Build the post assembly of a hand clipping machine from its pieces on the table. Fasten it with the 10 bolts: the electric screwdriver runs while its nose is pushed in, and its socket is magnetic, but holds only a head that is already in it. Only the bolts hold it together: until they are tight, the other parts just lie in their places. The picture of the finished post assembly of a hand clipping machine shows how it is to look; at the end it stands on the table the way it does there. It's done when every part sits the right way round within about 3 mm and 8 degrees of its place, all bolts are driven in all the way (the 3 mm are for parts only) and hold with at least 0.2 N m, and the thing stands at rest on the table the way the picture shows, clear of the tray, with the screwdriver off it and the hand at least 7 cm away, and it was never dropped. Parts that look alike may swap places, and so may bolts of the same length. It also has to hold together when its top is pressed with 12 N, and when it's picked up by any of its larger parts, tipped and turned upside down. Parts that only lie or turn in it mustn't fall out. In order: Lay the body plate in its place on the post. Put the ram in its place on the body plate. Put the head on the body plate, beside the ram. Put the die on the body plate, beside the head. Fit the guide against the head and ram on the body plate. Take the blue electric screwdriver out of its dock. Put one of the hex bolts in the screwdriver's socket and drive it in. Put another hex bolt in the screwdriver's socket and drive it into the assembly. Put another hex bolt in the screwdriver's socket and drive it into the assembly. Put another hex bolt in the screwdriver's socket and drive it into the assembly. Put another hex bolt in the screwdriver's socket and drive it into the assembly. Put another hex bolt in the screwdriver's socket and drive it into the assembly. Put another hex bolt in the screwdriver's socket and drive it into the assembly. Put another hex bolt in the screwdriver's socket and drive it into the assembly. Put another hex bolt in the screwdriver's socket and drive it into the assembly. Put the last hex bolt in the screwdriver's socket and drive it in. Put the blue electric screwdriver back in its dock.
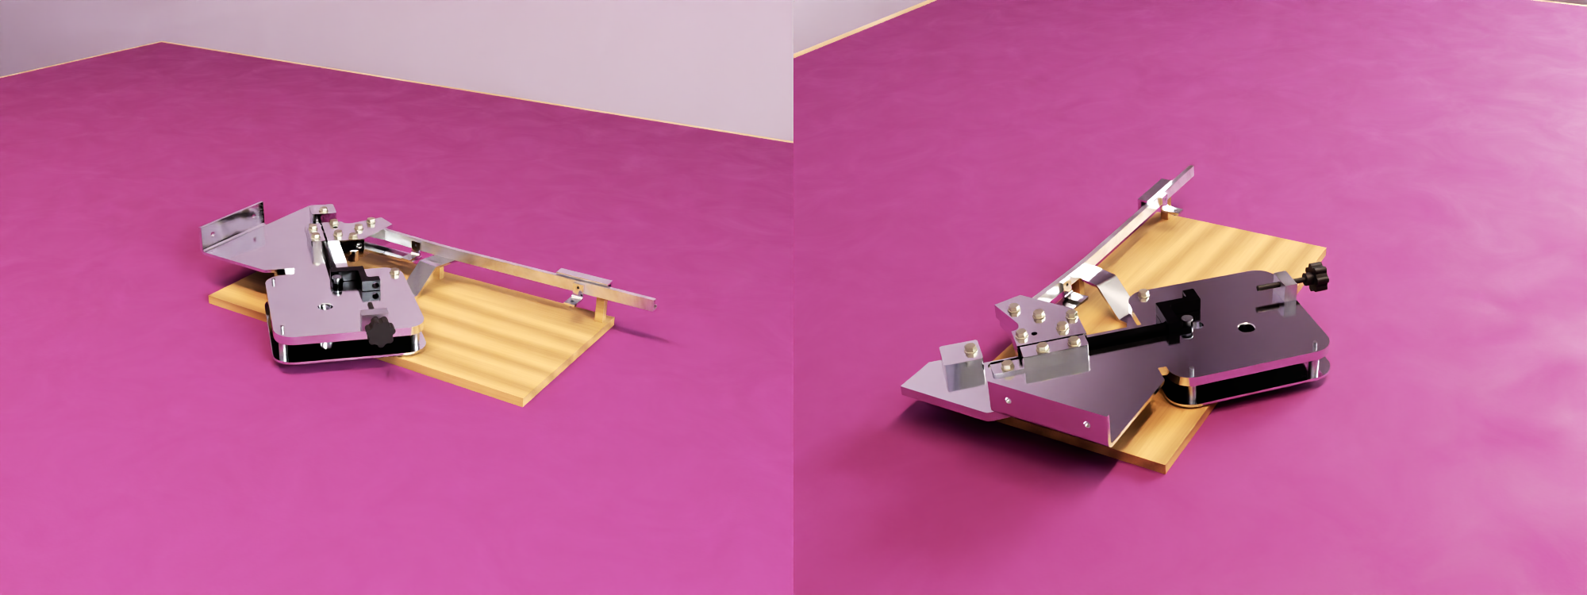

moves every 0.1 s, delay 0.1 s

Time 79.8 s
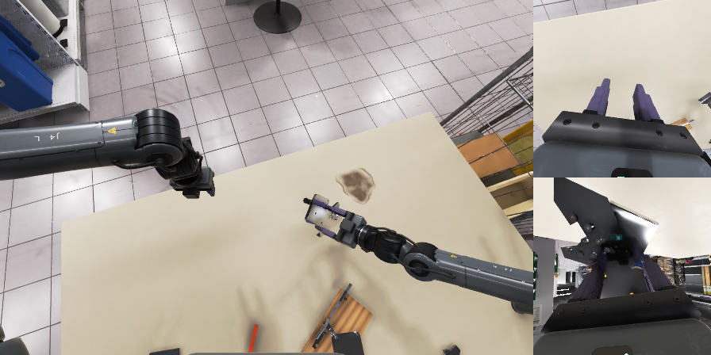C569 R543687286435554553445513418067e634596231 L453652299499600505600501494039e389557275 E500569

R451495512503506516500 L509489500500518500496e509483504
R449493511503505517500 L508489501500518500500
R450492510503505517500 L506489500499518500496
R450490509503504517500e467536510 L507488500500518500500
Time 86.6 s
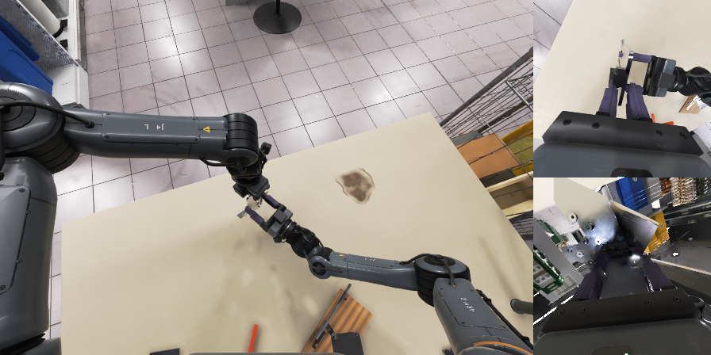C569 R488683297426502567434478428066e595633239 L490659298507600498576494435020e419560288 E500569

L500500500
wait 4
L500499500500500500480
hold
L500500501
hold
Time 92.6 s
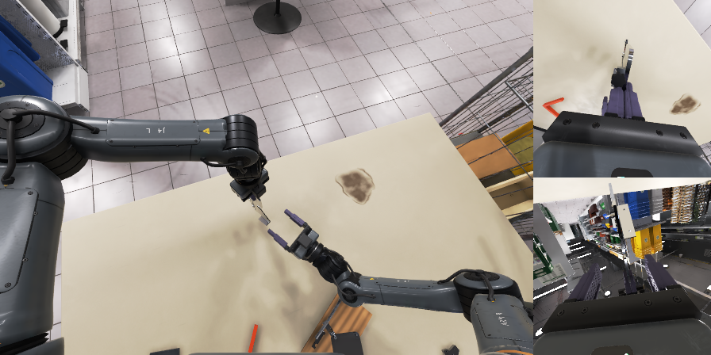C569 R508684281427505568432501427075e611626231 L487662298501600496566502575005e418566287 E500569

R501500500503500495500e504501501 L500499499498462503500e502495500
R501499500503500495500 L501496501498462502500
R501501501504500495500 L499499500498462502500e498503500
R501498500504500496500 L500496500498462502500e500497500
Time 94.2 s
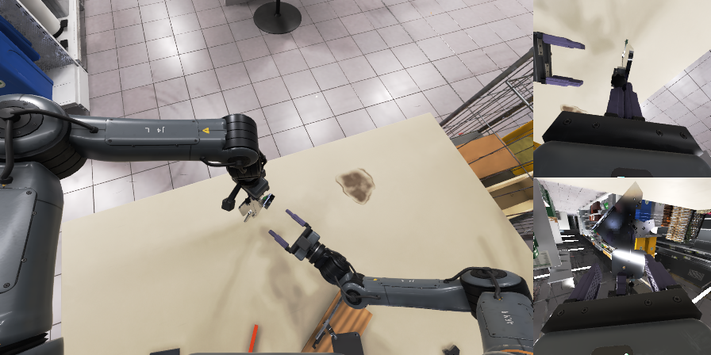C569 R510681280428509569434523428075e614624232 L486661296502600491425508566005e418564287 E500569

hold
R496500503
R492501507
R484502514
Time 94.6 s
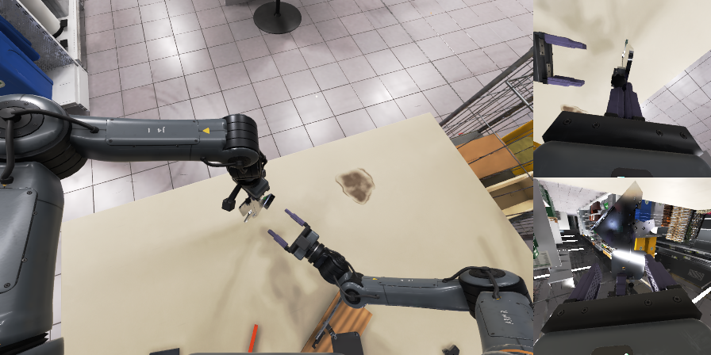C569 R508681281428509569434523428075e613624232 L486661296502600491425508566005e418564287 E500569

R476503521
R475502521
R481501516
R490501509
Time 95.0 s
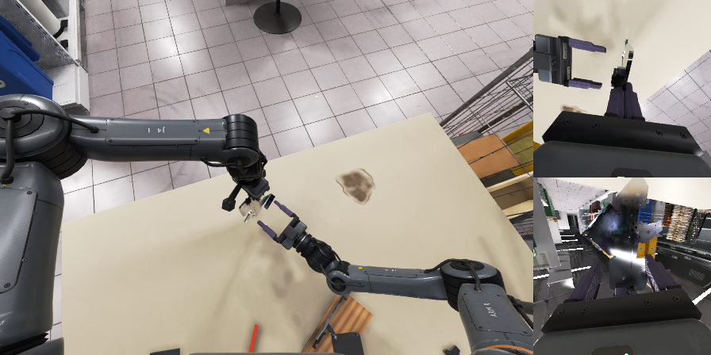C569 R499682289428508569434523428075e606628236 L486660296502600491425508566005e418564287 E500569

hold
R500500501
R500500500
hold
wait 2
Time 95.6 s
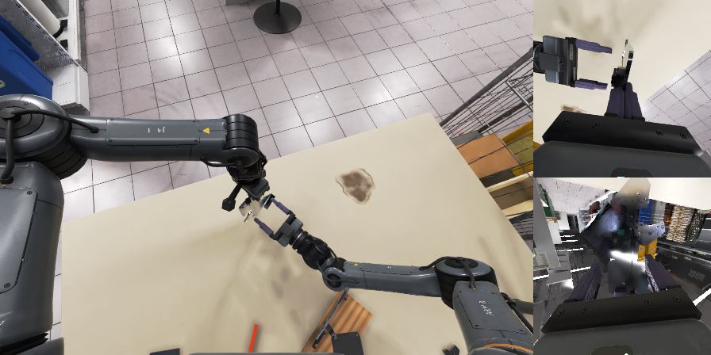C569 R497683290428509569434523428075e604629237 L486661296502600491425508566005e418564287 E500569

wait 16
R496501503
R491502507500501501500
R487502511e487505508
R485502513
R488501512
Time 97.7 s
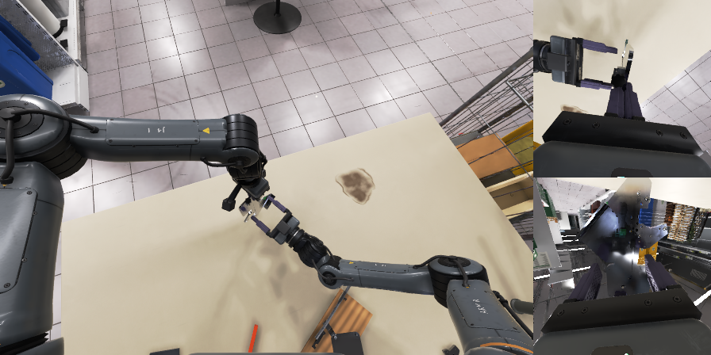C569 R494683293428508569434523429075e601630239 L486660296502600491425508566005e418564287 E500569

R493501508
R497501504 L500498500
hold
hold
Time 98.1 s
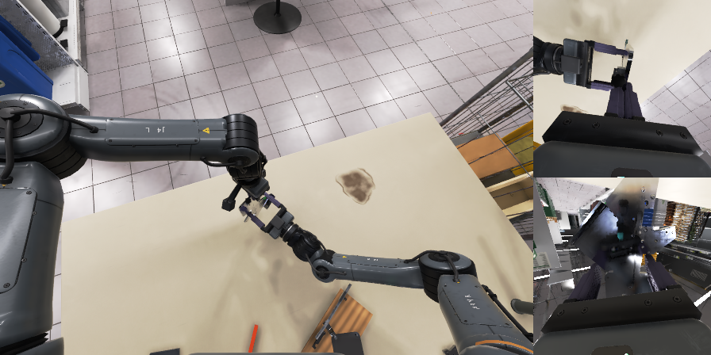C569 R490684296428508569433523429075e597631241 L486660296502600491425508566005e418564287 E500569

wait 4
R500500501500500500460
R500500501500500500460
R500499500500500500460
hold
R500500500500500500460
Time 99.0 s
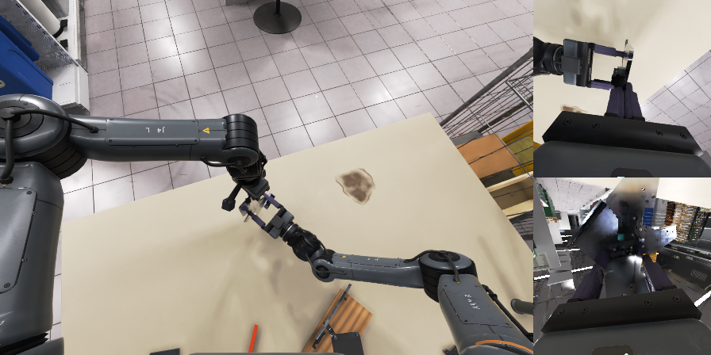C569 R490684296428508569434523429068e597631241 L486660296502600491425508566005e418564287 E500569

R500501501500500500490
R500500501500500500490
R500500501500500500490
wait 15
L500497500499500500514
hold
hold
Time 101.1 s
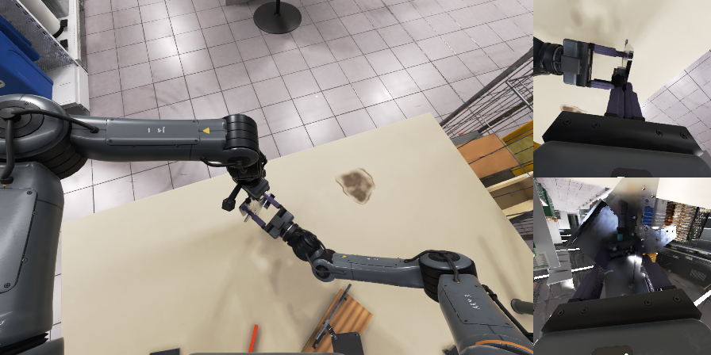C569 R490684296428508569434523429067e597631241 L486660296502600491425508566005e418564287 E500569

hold
hold
hold
L499498500
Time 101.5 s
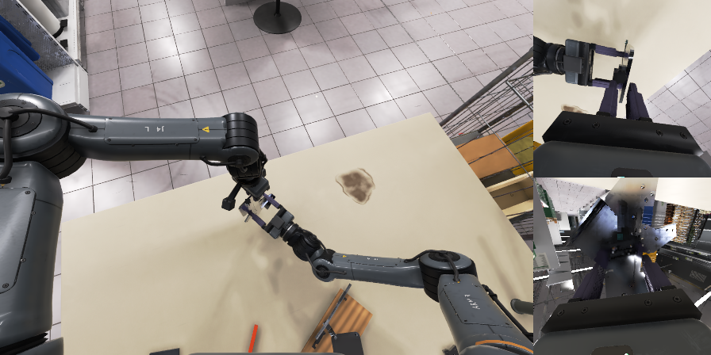C569 R490684296428509569434523429066e597631241 L486660296502600490425508566019e418564287 E500569

L499492500
L499482501
L499471503e498473498
L499470503e499468497
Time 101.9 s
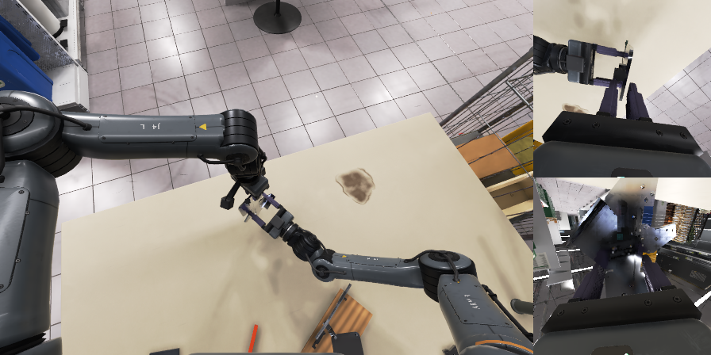C569 R490684296428509569434523429066e597631241 L486656296502599490425508566019e417562287 E500569

L498478502
L498489500500500500500
L500496500
L500499500
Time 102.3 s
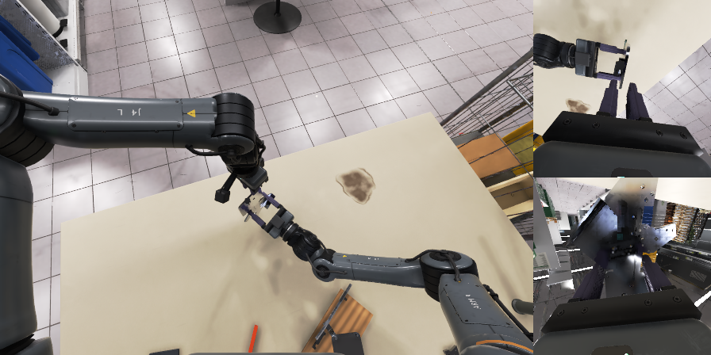C569 R490683297428509569434523429066e598631241 L485645297502600490425508566019e416552286 E500569

hold
hold
hold
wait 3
R504500501498500498500 L498502501
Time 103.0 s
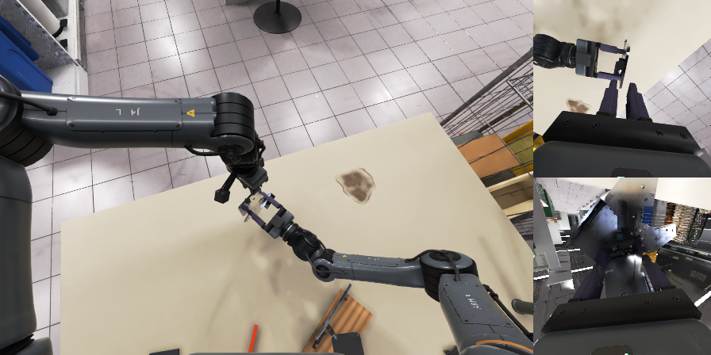C569 R490683297428508569434523429066e598631241 L485645297502600490425508566019e416552286 E500569

R509502502495500495500 L495505501500502500500
R518503504491500491500 L489510501501504500500
R525505504488500487500 L482514502501506500500
R528506503486500485500e527469509 L475518502501508500500e483504496
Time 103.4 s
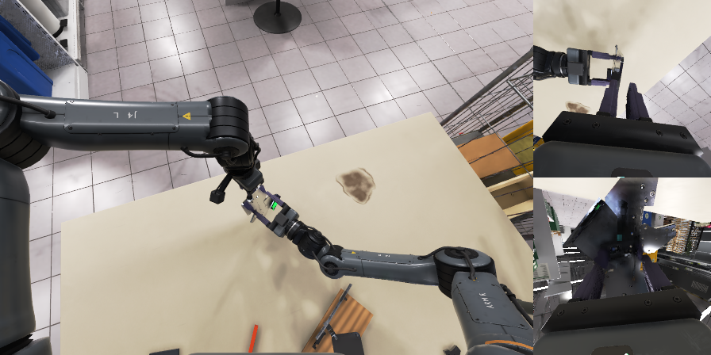C569 R496685297431524568436523426066e603626243 L481648297502600491428508569019e415553286 E500569

R529506503485500485500 L469521502501510500500
R529506503485500485500 L467522502502511500500
R530507502486500484500 L466524501502512501500
R531506501486500484500 L466524501501512501500
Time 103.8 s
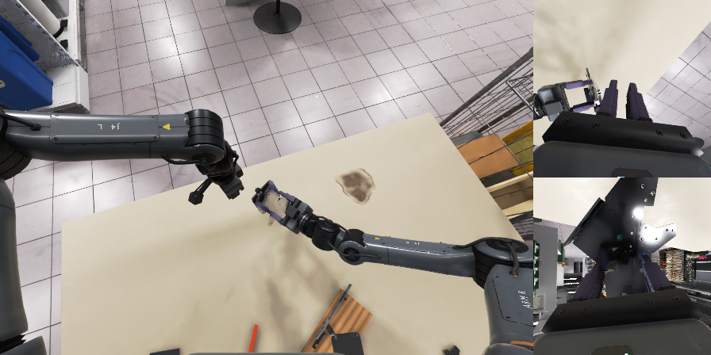C569 R509689298441555558442521421066e614614247 L468658298500600493440506580019e406557283 E500569

R532506503485500484500e511472513 L466526502501512500500
R532505504485500484500 L466526501502511500500
R533505504485500484500 L465525499502511501500e481506491
R533505502485500484500e497482517 L465525499501512501500e480510489
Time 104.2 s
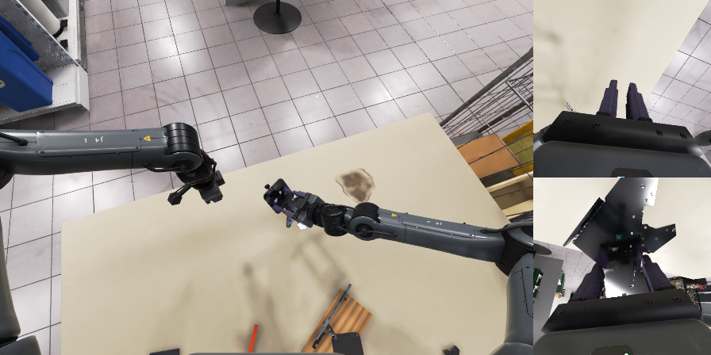C569 R523691299458580543447517417066e619603252 L453670298499600495455504589019e396562279 E500569

R533505502485500484500 L465525502501512501500e477517486
R533505501485500483500 L464525502501511501500
R533502501485501483500 L467520504502510501500e480516485
R533502502485501484500 L472518502501509501500
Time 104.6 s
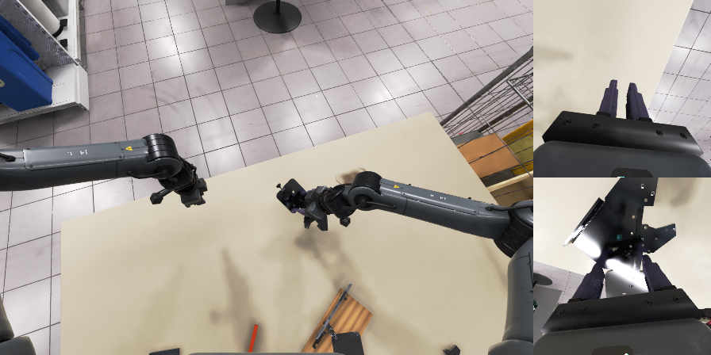C569 R537692299480595523451510414066e616596260 L437680299497600497472502596019e387567274 E500569

R532502502486500485500 L478514499500508500500
R526501501489500487500 L485509500501505500500
R517499500492500491500 L490506501501503500500
R508498500495500496500 L496503500
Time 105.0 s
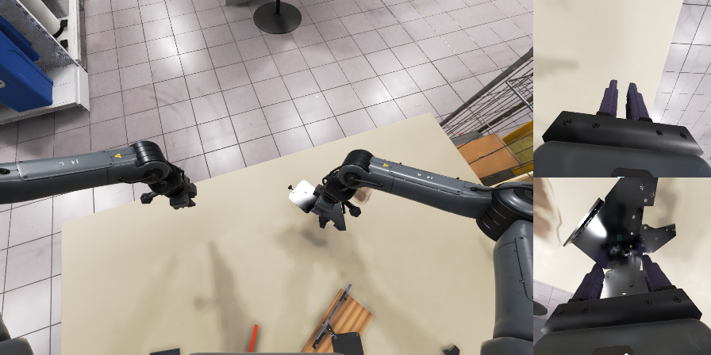C569 R549694299501600505452505412066e608593268 L429686299496600498481501598019e382571269 E500569

L499501500
R501498500
hold
hold
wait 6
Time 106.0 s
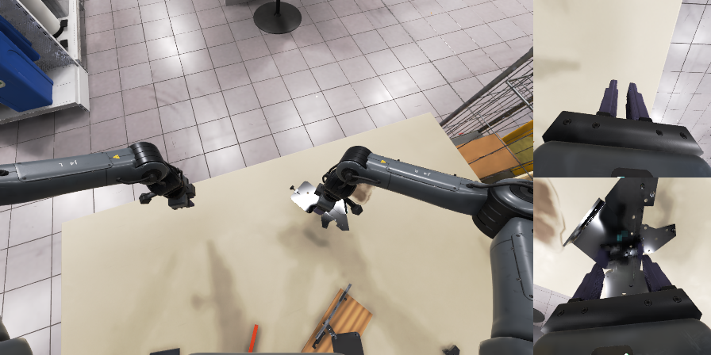C569 R550694299503600502452504412066e606593269 L428687299496600498482501598019e381571269 E500569

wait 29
B499501498
B494504491
B487510480
L500500498 B480516468
B474522456
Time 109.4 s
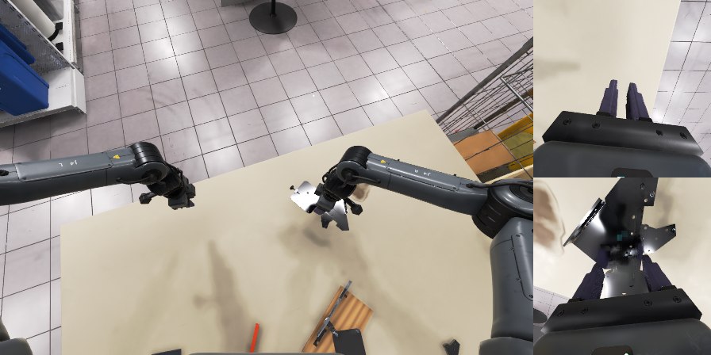C569 R550694300503600502452504412066e606593269 L428687300496600498482501598019e381572269 E500569

B468527447
B463531439
B459535432
B456538427
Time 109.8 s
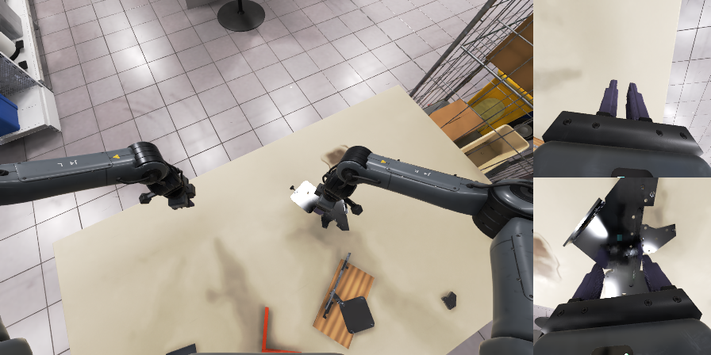C569 R550694299503600502452504412066e606593269 L428687299496600498482501598019e381571269 E500569

B455539425
B455539424
B456539425
B458537428
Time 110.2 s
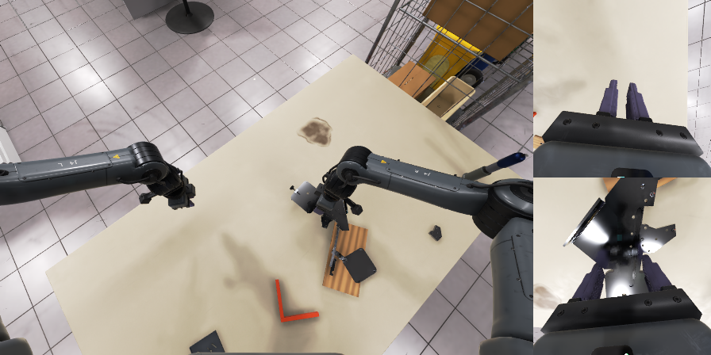C569 R550694299503600502452504412066e607593269 L428687299496600498482501598019e381571269 E500569

B461534433
B464531440
B469526448
B475521458
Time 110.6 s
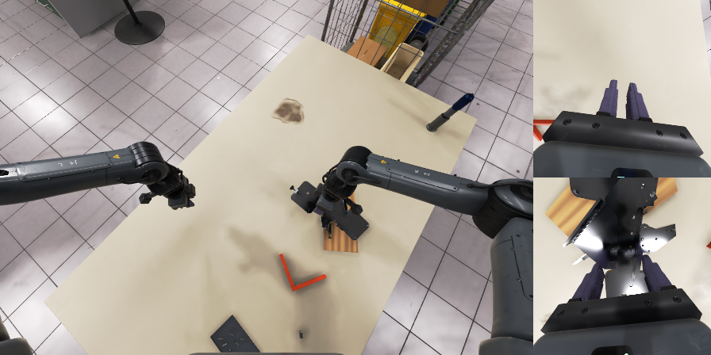C569 R550694299503600502452504412066e607593269 L428687299496600498482501598019e381571269 E500569

B481515469
B488509481
B495504492
hold
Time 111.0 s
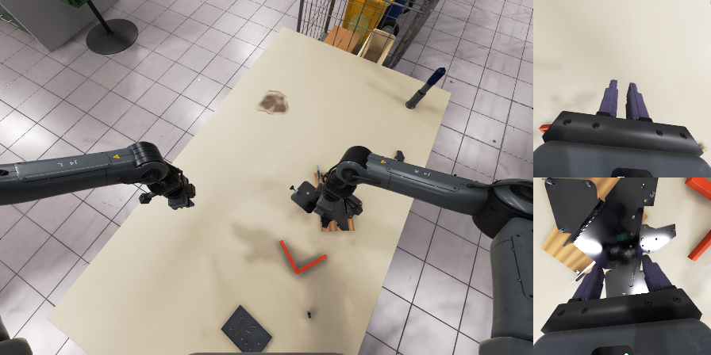C569 R550694299503600502452503412066e607593269 L428687299496600498482501598019e381571269 E500569

hold
hold
hold
hold
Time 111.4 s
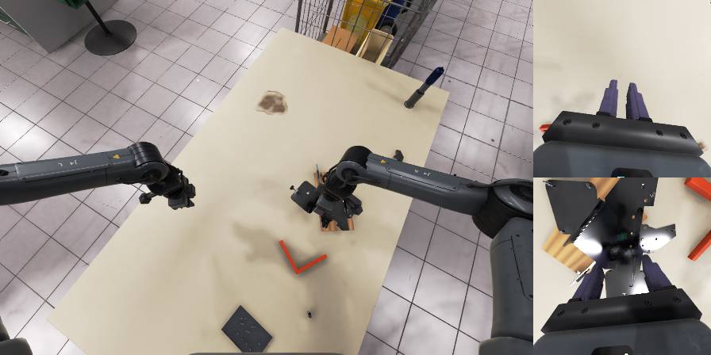C569 R550694299503600502452504412066e606593269 L428687299496600498482501598019e381571269 E500569

hold
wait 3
R500500501
hold
hold
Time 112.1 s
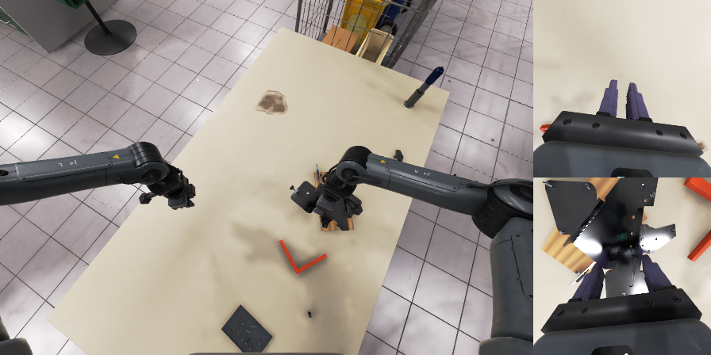C569 R550694299503600502452504412066e606593269 L428687299496600498482501598019e381571269 E500569

hold
R502497502500504500500
R503498504500510500500
R505499507500515500500
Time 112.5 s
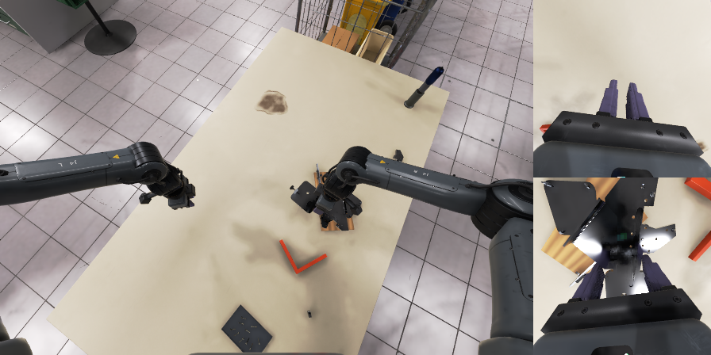C569 R551694300503600502448504415066e606594269 L428687299496600498482501598019e381571269 E500569

R506500510500520500500
R507500511500522500500
R507499511500522500500
R508499510499522500500
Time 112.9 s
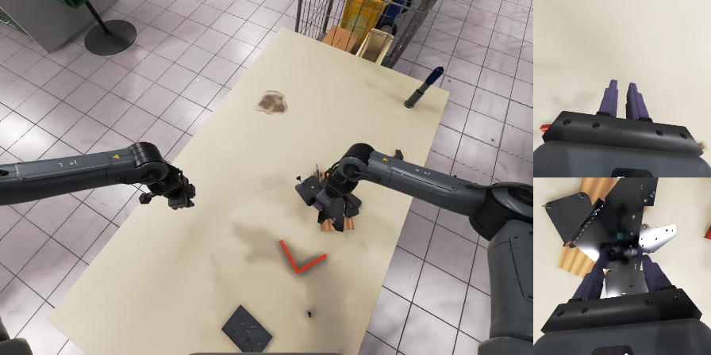C569 R553695303504600502428504431066e606595268 L428687299496600498482501598019e381571269 E500569

R508499511500522500500
R507499511500522500500
R507498511500522501500e500499500
R507498511500522501500
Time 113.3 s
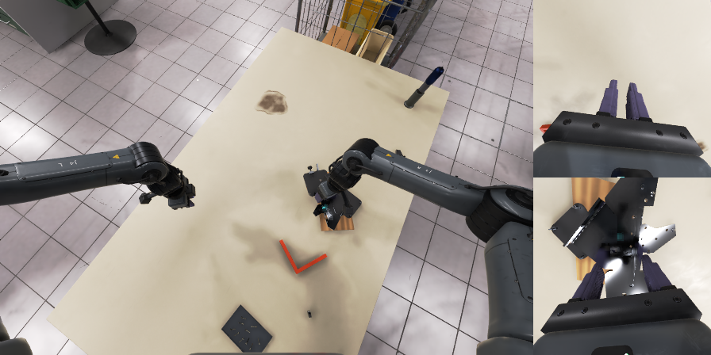C569 R556696307504600500408504460066e606597267 L428687299496600498482501598019e381571269 E500569

R508498512500522500500
R507499511500522500500
R506499511500522500500
R507499512500522500500
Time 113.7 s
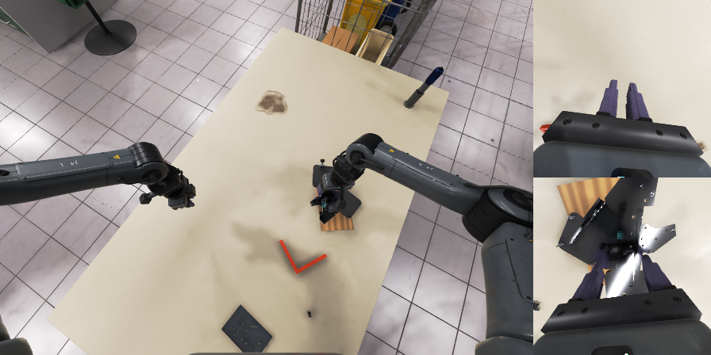C569 R558697311504600499400504498066e605599267 L428687299496600498482501598019e381572269 E500569

R507498511500522500500
R507498511500522501500
R506500511501522501500
R506507509501518500500
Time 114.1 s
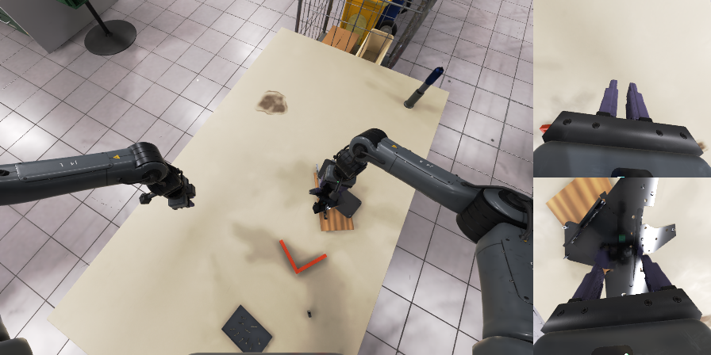C569 R561697315503600497404504528066e604600267 L428687299496600498482501598019e381572269 E500569

R504516506500513500500
R502520503500507500500e492507502
R500517502
R501509502
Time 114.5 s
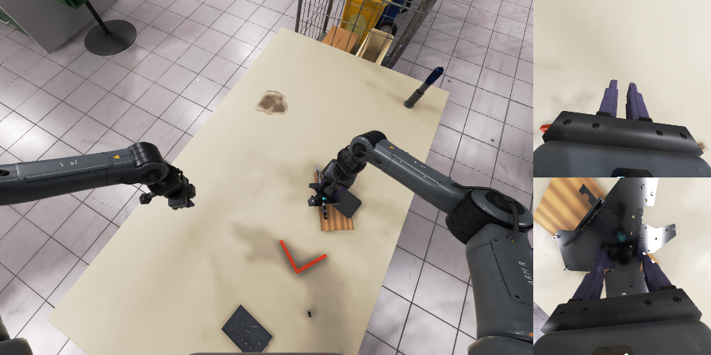C569 R562704317503600497412504548066e601603268 L428687299496600498482501598019e381571269 E500569

R501502501500500501500
hold
hold
R500497500500500500500
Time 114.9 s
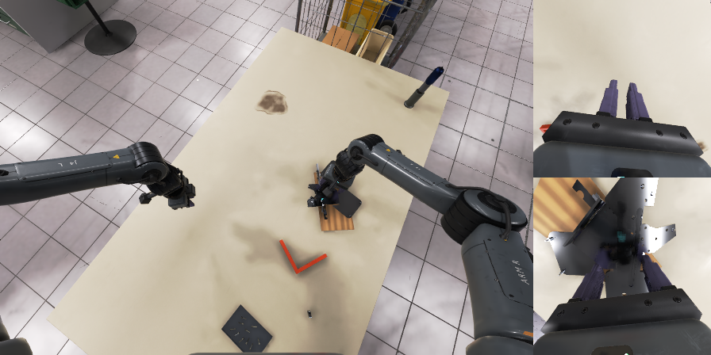C569 R562707318502600497412503548066e600604268 L428687299496600498482501598019e381571269 E500569

hold
hold
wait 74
R501497500
R503497494
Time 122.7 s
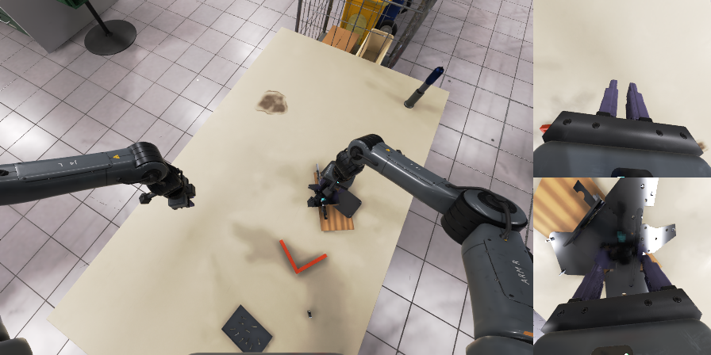C569 R562707318502600497412504548066e600604268 L428687299496600498482501598019e381571269 E500569

R507497486501500501500
R512497476502500501500
R516496469503500501500
R516497463503500502500
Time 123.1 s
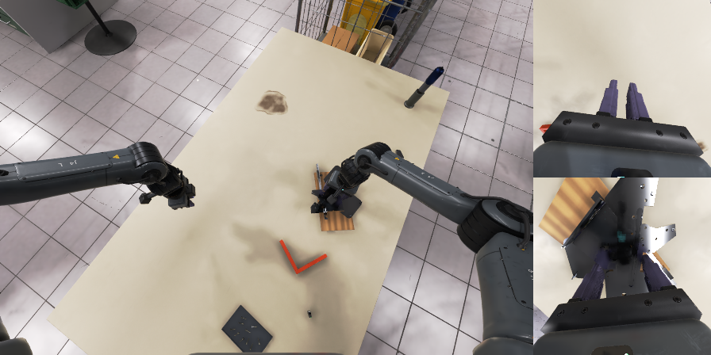C569 R566706310502600499412502548066e607604263 L428687299496600498482501598019e381571269 E500569

R514497462502500502500e532491472
R515498463502500502500
R514501470
R509509482501500501500
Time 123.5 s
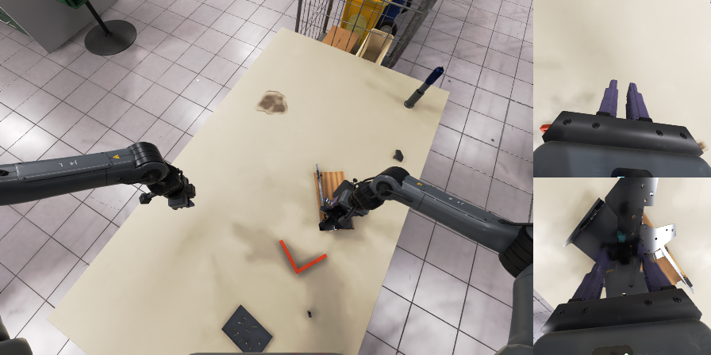C569 R572707293500600503412498548066e621601250 L428687299496600498482501598019e381571269 E500569

R502513495
R500511501
R500505501
R502501500
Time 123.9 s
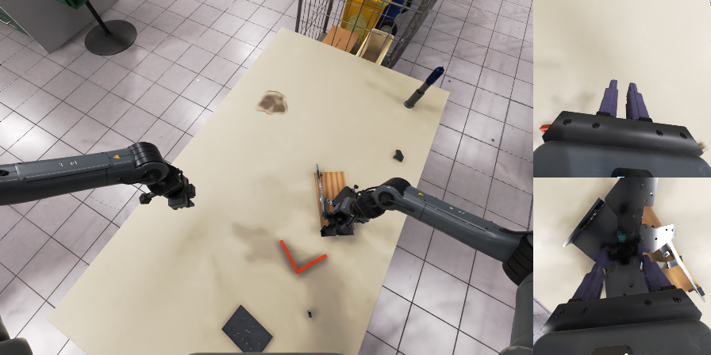C569 R574712290499600503412498548066e622603247 L428687299496600498482501598019e381571269 E500569

hold
hold
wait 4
R500498500
R500499498
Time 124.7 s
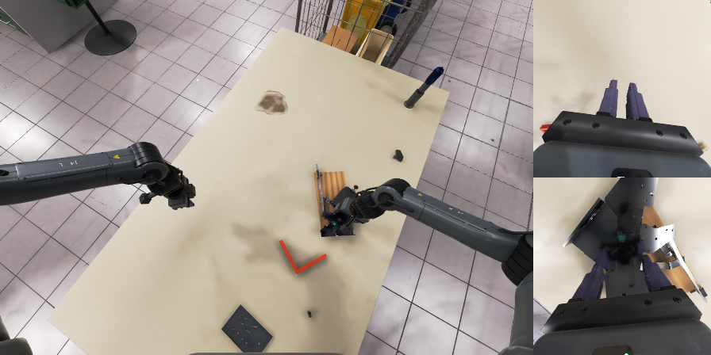C569 R574713290499600503412498548066e622603246 L428687299496600498482501598019e381571269 E500569

R501500498
R503500500
R503501502500499500500
R502502504
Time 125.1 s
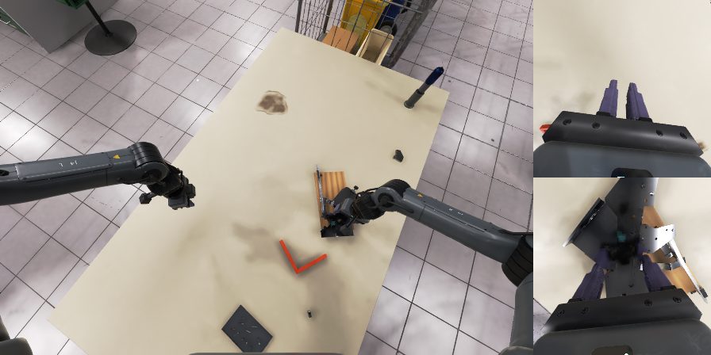C569 R574713290500600503412498548066e622603246 L428687299496600498482501598019e381572269 E500569

R499502503
R497502503
R496502502501501502500
R495501501
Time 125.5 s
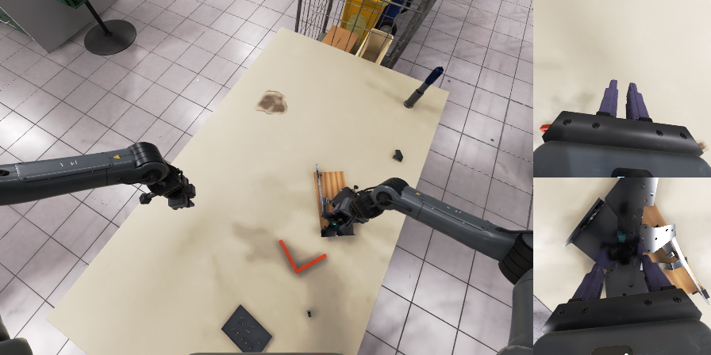C569 R574713290501600503412500548066e621604247 L428687299496600498482501598019e381572269 E500569

R496501500501501502500
R497501499
R499502499
R500502500
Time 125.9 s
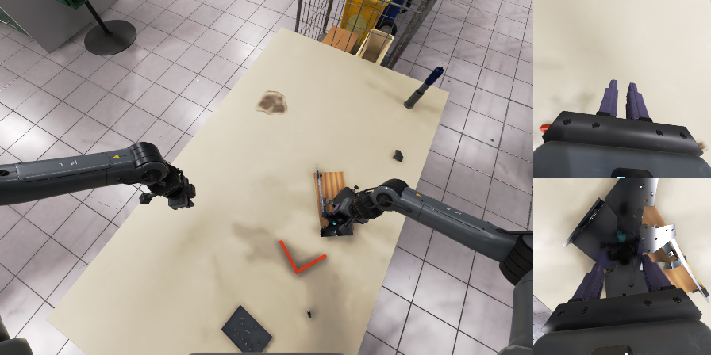C569 R574713290501600504413499549066e622604247 L428687299496600498482501598019e381572269 E500569

R501502501
R500502502500499502500
hold
R499502502
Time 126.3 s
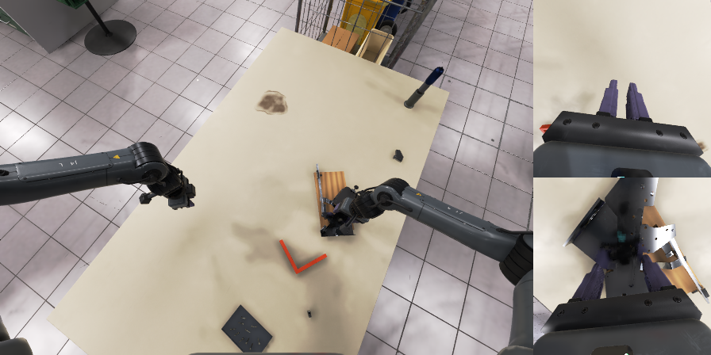C569 R574713290500600503412499548066e622604247 L428687299496600498482501598019e381571269 E500569

R498501501501499501500
R497501500
R498501499
R498501499500500502500
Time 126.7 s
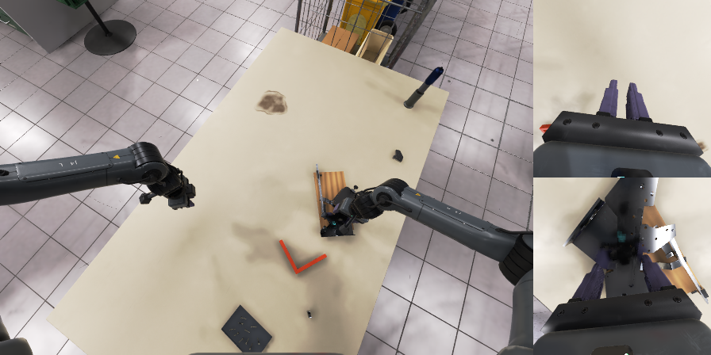C569 R574713290501600504412499548066e622604247 L428687299496600498482501598019e381572269 E500569

R499501499
R500502500500501502500
R500502501
R500502502500501501500
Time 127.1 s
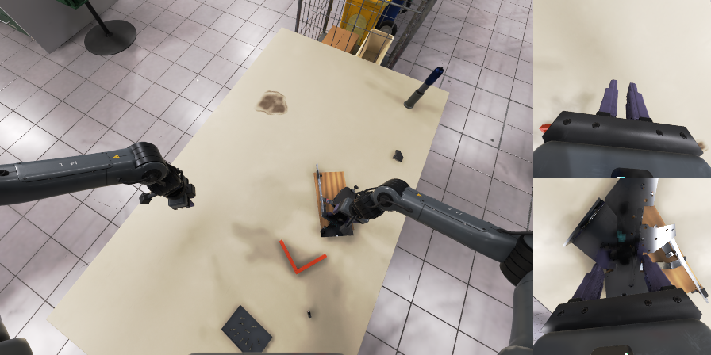C569 R574713290500600504412499548066e622604246 L428687299496600498482501598019e381571269 E500569

R499502502
hold
R498501501
R498501501501499502500
R498501500
